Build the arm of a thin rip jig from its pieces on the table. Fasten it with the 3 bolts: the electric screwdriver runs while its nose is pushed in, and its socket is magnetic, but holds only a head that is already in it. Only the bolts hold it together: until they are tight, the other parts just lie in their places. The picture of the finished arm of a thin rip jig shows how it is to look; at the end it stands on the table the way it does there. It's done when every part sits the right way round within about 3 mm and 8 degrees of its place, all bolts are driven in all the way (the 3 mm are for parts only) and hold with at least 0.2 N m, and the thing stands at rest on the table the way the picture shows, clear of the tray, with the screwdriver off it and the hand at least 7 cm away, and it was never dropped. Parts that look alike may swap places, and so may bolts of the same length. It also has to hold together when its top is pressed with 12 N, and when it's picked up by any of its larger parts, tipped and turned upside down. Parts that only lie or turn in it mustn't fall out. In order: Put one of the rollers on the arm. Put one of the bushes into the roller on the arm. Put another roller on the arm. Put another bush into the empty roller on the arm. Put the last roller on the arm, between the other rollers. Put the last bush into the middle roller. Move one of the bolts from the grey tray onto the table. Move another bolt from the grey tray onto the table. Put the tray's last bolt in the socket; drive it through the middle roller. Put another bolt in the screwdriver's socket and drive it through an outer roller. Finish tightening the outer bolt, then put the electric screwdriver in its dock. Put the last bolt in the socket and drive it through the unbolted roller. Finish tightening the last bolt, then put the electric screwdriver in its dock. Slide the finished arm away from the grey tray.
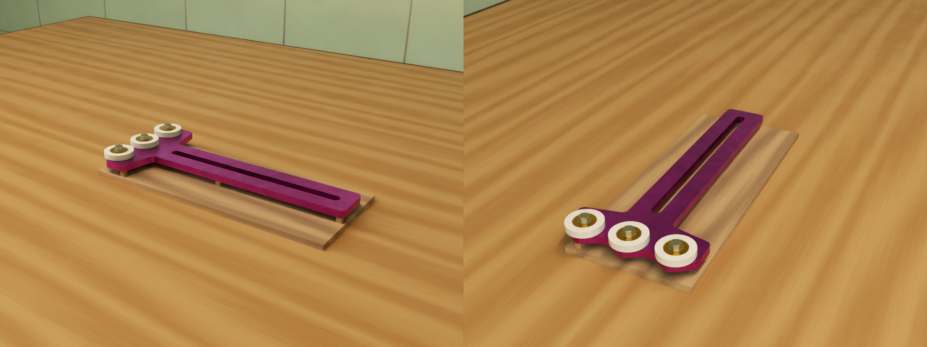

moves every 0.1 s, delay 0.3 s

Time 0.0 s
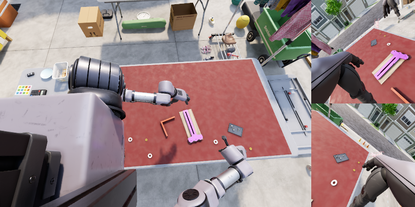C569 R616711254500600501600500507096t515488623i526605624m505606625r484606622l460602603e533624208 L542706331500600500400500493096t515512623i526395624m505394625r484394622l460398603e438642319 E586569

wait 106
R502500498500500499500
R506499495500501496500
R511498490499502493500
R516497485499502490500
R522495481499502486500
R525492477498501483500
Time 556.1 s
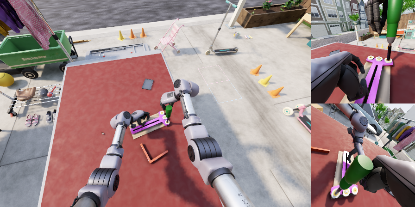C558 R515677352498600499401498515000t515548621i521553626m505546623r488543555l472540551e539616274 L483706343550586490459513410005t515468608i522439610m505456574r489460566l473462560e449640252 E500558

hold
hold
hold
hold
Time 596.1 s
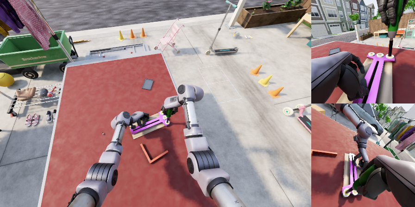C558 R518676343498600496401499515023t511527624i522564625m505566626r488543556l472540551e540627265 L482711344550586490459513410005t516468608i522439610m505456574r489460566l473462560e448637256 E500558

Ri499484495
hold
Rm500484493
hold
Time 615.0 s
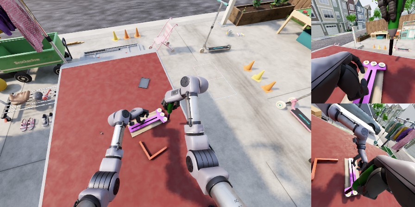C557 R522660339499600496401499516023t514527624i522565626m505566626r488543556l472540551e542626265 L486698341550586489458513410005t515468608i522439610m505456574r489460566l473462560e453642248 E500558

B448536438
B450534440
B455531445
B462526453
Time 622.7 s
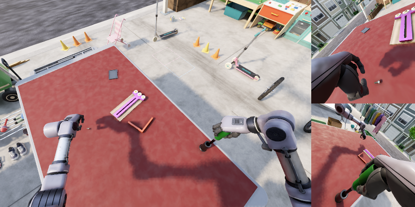C558 R578650296496600498408498538023t515527624i522565626m505566626r488543556l472540551e616628215 L378700333500600500511500401005t515468608i522439610m505456574r489460566l473462560e407641233 E500558

R500512501
R500513501
R500516500
R500518500
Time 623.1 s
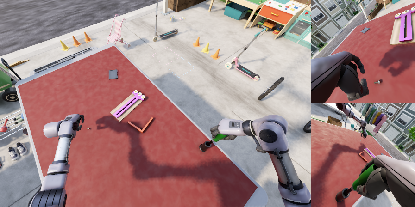C558 R578657296496600498408497538023t514527624i522565626m505566626r488543556l472540551e613632213 L378700333500600500511500401005t515468608i522439610m505456574r489460566l473462560e407641233 E500558

R500519501
R499520501
R500518500
R500516499
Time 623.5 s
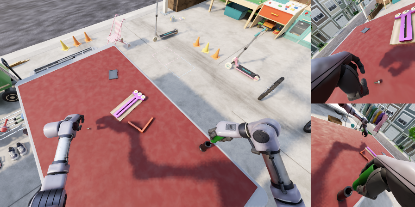C558 R578665296496600498408497538023t514527624i522565626m505566626r488543556l472540551e609635212 L378700333500600500511500401005t515468608i522439610m505456574r489460566l473462560e407641233 E500558

R500511500
R500506501
hold
R501499500
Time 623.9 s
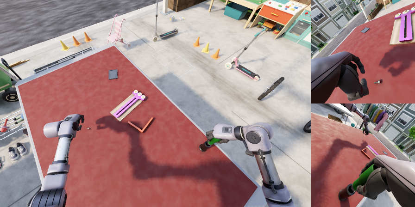C558 R577673296496600498408497538023t514527624i522565626m505566626r488543556l472540551e604639211 L378700333500600500511500401005t515468608i522439610m505456574r489460566l473462560e407641233 E500558

hold
hold
hold
hold
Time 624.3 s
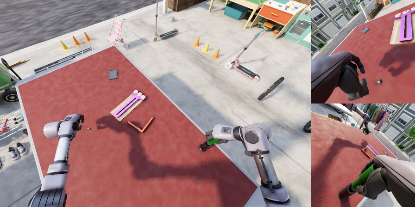C558 R578674296496600499408497538023t514527624i522565626m505566626r488543556l472540551e603640211 L378700333500600500511500401005t515468608i522439610m505456574r489460566l473462560e407641233 E500558

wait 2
R500500500
R500501500
R500502500
R500504501
R500504501
R500504500
R501504500
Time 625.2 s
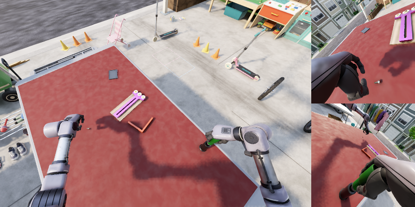C558 R578675296496600499408497538023t514527624i522565626m505566626r488543556l472540551e603640211 L378700333500600500511500401005t515468608i522439610m505456574r489460566l473462560e407641233 E500558

R501504500
R500504500
R500504500
R500504500
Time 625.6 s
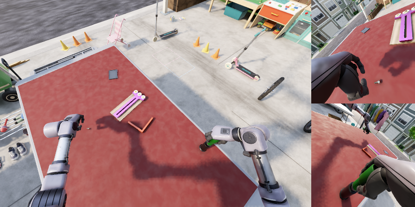C558 R578678296496600499408497538023t514527624i522565626m505566626r488543556l472540551e602641210 L378700333500600500511500401005t515468608i522439610m505456574r489460566l473462560e407641233 E500558

R500504500
R501503500
R501498500
hold
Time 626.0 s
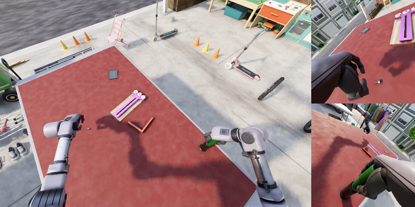C558 R578680296496600499408497538023t514527624i522565626m505566626r488543556l472540551e601642210 L378700333500600500511500401005t515468608i522439610m505456574r489460566l473462560e407641233 E500558

hold
hold
hold
hold
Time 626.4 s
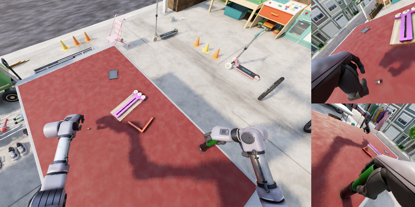C558 R578680296496600499408497538023t514527624i522565626m505566626r488543556l472540551e601642210 L378700333500600500511500401005t515468608i522439610m505456574r489460566l473462560e407641233 E500558

Rt504528490
Rm500485494
hold
R501500500t502519494i499490497m500490496
Rt500505499i500498499m500498499
Rt500499500i500501500m500501500
hold
R500500500t500499500
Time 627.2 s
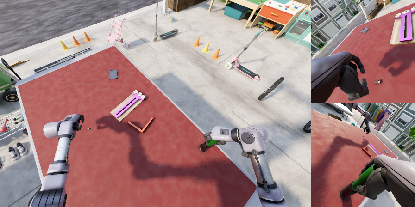C558 R578680296496600499408497538024t514527624i522566626m505566626r488543556l472540551e601642210 L378700333500600500511500401005t515468608i522439610m505456574r489460566l473462560e407641233 E500558

Ri500501500m500501500
Rt500497500i500503500m500503500
Rt500493499i501507499m500507499r500498504l500499503
Rt500492500i501509500m500509499r500499505l500499504
Rt501491500i501510500m500510499r500499506l500499504
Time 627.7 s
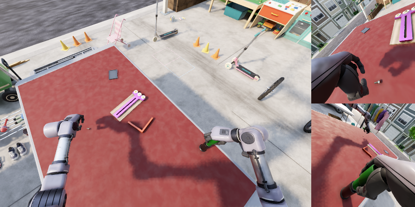C558 R578680296496600499408497538028t514525625i522568626m505568626r488543556l472540551e601642210 L378700333500600500511500401005t515468608i522439610m505456574r489460566l473462560e407641233 E500558

Rt501491500i501510500m500509500r500499506l500499505
Rt500490500i501510500m500510500
Rt500489500i501510500m500510500r500499503l500499503
hold
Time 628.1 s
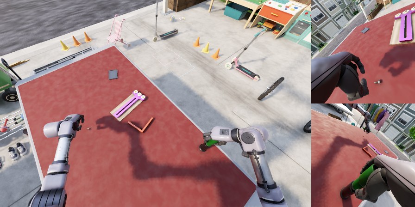C558 R578680296496600499408497538046t515517624i523577626m505578625r488542561l473539555e601642210 L378700333500600500511500401005t515468608i522439610m505456574r489460566l473462560e407641233 E500558

Rr500500501l500500501
hold
hold
hold
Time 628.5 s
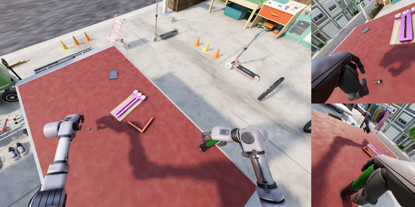C558 R578680296496600499408497538070t515505624i524589626m505589625r489540565l473538559e601642210 L378700333500600500511500401005t515468608i522439610m505456574r489460566l473462560e407641233 E500558

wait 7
R500499500
R500497500
R500494500
R500491500
R500487500
R501483500
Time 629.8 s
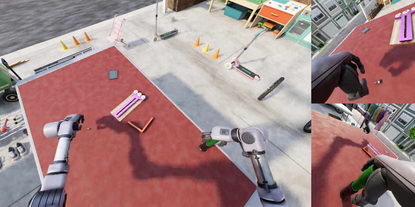C558 R578679296496600499408497538072t515503624i524590625m505590625r489540566l473538559e601642210 L378700333500600500511500401005t515468608i522439610m505456574r489460566l473462560e407641233 E500558

R501478500
R501475500
R500472500
R500469501
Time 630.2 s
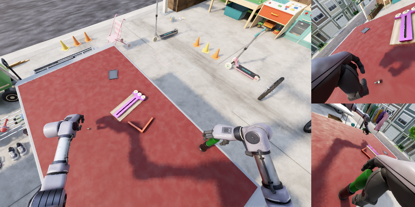C558 R578673296496600499408497538072t515503624i524590625m505590625r489540566l473538559e604640211 L378700333500600500511500401005t515468608i522439610m505456574r489460566l473462560e407641233 E500558

R501468502500500500500
R501468503500500499500
R501472503500500499500
R501475504501500499500
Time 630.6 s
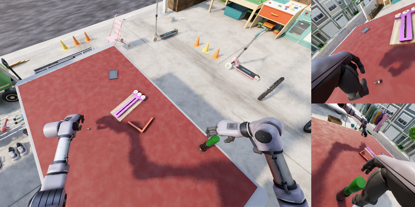C558 R578659296497600499408497538072t515503624i524590625m505590625r489540566l473538559e611634212 L378700333500600500511500401005t515468608i522439610m505456574r489460566l473462560e407641233 E500558

R501483503
R500489502500500499500
R500494501
hold
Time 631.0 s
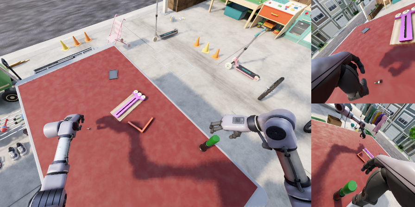C558 R579648297499600500408499538072t515503624i524590625m505590625r489540566l473538559e616628216 L378700333500600500511500401005t515468608i522439610m505456574r489460566l473462560e407641233 E500558

hold
hold
hold
hold
hold
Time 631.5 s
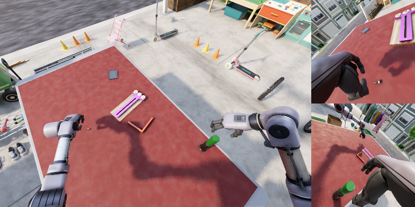C558 R579645298499600500408500538072t515503624i524590625m505590625r489540566l473538559e616627218 L378700333500600500511500401005t515468608i522439610m505456574r489460566l473462560e407641233 E500558

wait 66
L500501500
L501505500
L502510500500501500500
L503517500
L504523499500501500500
L504525500500502500500
L504523500
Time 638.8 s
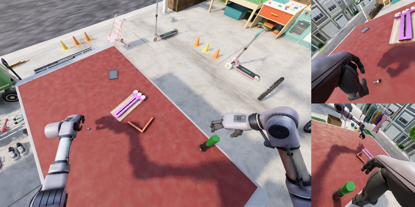C558 R579646298499600500408500538072t515503624i524590625m505590625r489540566l473538559e616627218 L379702333500600500510500401005t515468608i522439610m505456574r489460566l473462560e408641234 E500558

L502517501
L501513500
L500509500
L500508500
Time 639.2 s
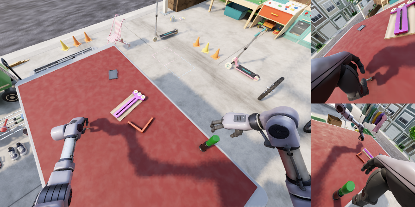C558 R579645298499600500408500538072t515503624i524590625m505590625r489540566l473538559e616627218 L380713333501600500508500400005t515468608i522439610m505456574r489460566l473462560e411641238 E500558

L500505500
L500503500
hold
hold
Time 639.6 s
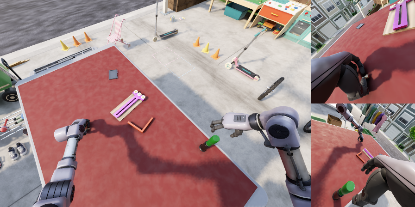C558 R579646298499600500408500538072t515503624i524590625m505590625r489540566l473538559e616627218 L380717333501600500509500400005t515468608i522439610m505456574r489460566l473462560e412640240 E500558

hold
hold
hold
Lt500501501i500499501
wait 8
Lt499501501i500498501
L500502499
L500503498t499500501i500500501
Lt500496500i500504500
Li500505500
Lt500496500i499505500
Lt500497500i500505500
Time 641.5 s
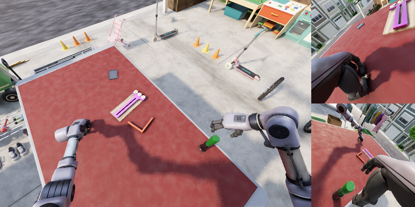C558 R579646298499600500408499538072t515503624i524590625m505590625r489540566l473538559e616627218 L380718333500600500509500400005t516468608i522439610m505456574r489460566l473462560e413640240 E500558

Li500505500
Lt500498500i500504500
Lt500497501i500500501
Lt500500499i500501499m500500499r500500499l500500499
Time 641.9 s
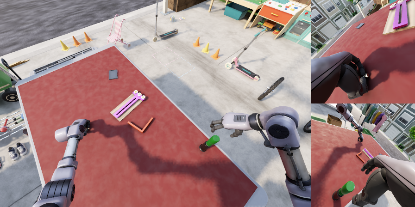C558 R579646298499600500408499538072t515503624i524590625m505590625r489540566l473538559e616627218 L380718333500600500509500400000t516463608i522446609m505456574r489460566l473462560e413640240 E500558

Lt501498499i500503498m500500497r500500497l500500498
Ll500500497
Lm500500497r500500497
Lt500497499i500503499m500500497r500500497l500500498
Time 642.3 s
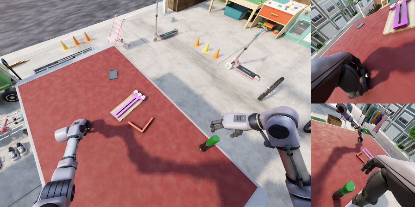C558 R579646298499600500408499538072t515503624i524590625m505590625r489540566l473538559e616627218 L380718333500600500509500400000t516462608i521447609m505456574r489460566l473462559e413640240 E500558

Lm500500497r500500497l500500498
Lm500500497r500499497l500500498
Lm500500497l500500498
Ll500499498
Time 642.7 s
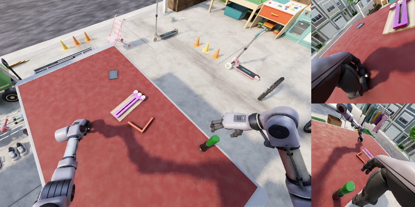C558 R579645298499600500408499538072t515503624i524590625m505590625r489540566l473538559e616627218 L380718333500600500509500400000t516462607i521448608m505456570r489460561l473462556e413640241 E500558

Lr500499499
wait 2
Lm500500501r500500501l500500501
hold
Lm500500502r500501502
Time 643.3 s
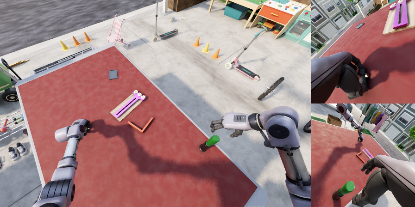C558 R579645298499600500408499538072t515503624i524590625m505590625r489540566l473538559e616627218 L380718333500600500509500400000t515462607i521448608m505456567r488458559l473461554e413640241 E500558

Ll500500501
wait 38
L500501498
L500499498
L500496499i500503499
L501492500t501497499
L504488501500501500500i500504498
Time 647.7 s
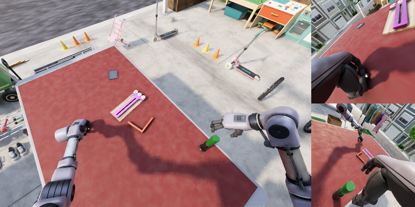C558 R579645298499600500408499538072t515503624i524590625m505590625r489540566l473538559e616627218 L380718333500600500509500400000t515462607i521448609m505456568r489459561l473461555e413640240 E500558

L508487502500501499500t502496499i500505498
L514486504500501497500i500505497m500500499r500499499l500500499
L521484505499502496500t502494498i500506497m500500498
L526484506498503496500t501493497i499507496r500499498l500500498
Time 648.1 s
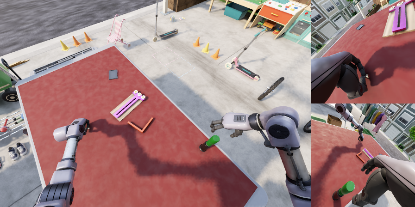C558 R579645298499600500408499538072t515503624i524590625m505590625r489540566l473538559e616627218 L382714333501600500508500400000t515462607i521449609m505456568r489459561l473461555e412641238 E500558

L531485508498503495500i499507495m500499498
L537485510499503493500t502492497i500508495m500499498r500500498l500499498
L541486510499504493500t502492496i499508494m500499498
L544486511498504492500i499509494m500500498r500499498
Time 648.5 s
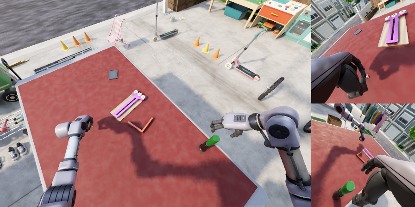C558 R579646298499600500408500538072t515503624i524590625m505590625r489540566l473538559e616627218 L392707335506600498505498400000t515461608i521449610m505456566r488458559l473461553e413643237 E500558

L543487511498504492500t502495498i500506496m500500499
L544486512498504492500t502497499i500504497m500501501r500500501l500500501
L544487512498504492500m500501503r500501503l500501502
L544487511498504492500
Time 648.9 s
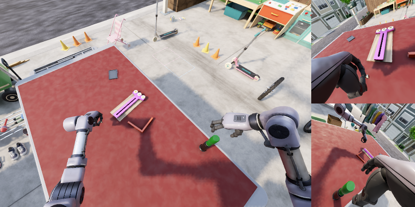C558 R579645298499600500408500538072t515503624i524590625m505590625r489540566l473538559e616627218 L410701339517598495499495400000t515461608i521449610m505455564r488458557l472460552e420644239 E500558

L544487511498504492500m500500503r500501502l500501502
L543487511498504493500t502496498i500506496m500500501
L543487510498504493500t502495498
L544486511498504492500t502494497i500507495m500500499r500500499l500500499
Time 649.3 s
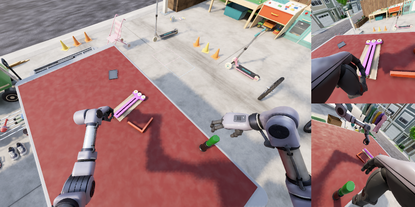C558 R579645298499600500408500538072t515503624i524590625m505590625r489540566l473538559e616628218 L430695344528596491492493401000t515461608i521449610m505456567r488458559l473461554e429643244 E500558

L543487511498504492500m500500498r500499498l500499498
L543487512498504492500t502493497i500508495m500499498
L542488511498504492500m500499498r500499498
L542487510499504493500t502492496i499509494m500499498l500500499
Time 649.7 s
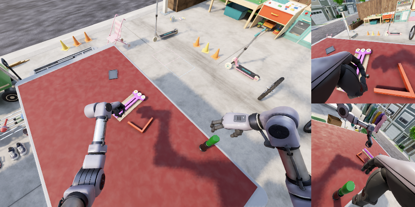C558 R579646298499600500408500538072t515503624i524590625m505590625r489540566l473538559e616627218 L450689348537592486485491401000t515461608i521449610m505456567r488459559l473461554e438641250 E500558

L544487510499504493500l500499499
L544487510498504492500m500500498r500500499l500499499
L542487511498504493500
L538488511499504494500r500499499l500500499
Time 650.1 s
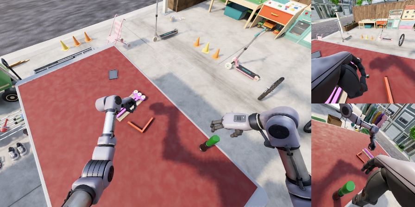C558 R579646298499600500408500538072t515503624i524590625m505590625r489540566l473538559e616628218 L470683352546587481478491403000t515461608i521449610m505455564r488458557l472461552e447636257 E500558

L533490509499503494500
L527492506499502495500
L522493505499502496500
L515495504
